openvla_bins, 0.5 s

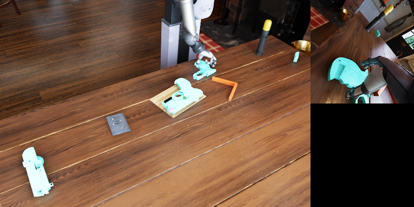R 273 -210 1520, -1 75 66, 99 -9 11, 76, tips 13 -5 104, 20 83 105, 5 84 105, -9 34 55. Base. Camera 884, 1 -74 -67

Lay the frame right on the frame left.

128 135 135 128 128 128 239 128 128 128 128 128 128 128 128 128 128 128 128 128 128 128
